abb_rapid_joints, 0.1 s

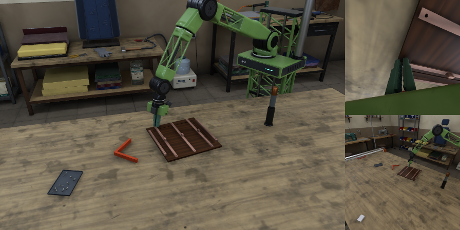R joints 0 62 85 7 23 -23, 1023 5 9, 18 5 -98, -29 96 -1, 6. Torso joints 700. Base. Camera 1822 1108 874, -55 -67 -50, -77 64 -1
MoveAbsJ [0.3,61.7,85.1,6.9,22.8,-23.4], vmax, fine, tool0;
g_MoveTo 6.1;
Set_torso [700.0];
Set_base [0.0,0.0,0.0];

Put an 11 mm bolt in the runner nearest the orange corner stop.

MoveAbsJ [-0.3,61.7,85.3,1.5,22.0,-4.2], vmax, fine, tool0;
g_MoveTo 0.0;
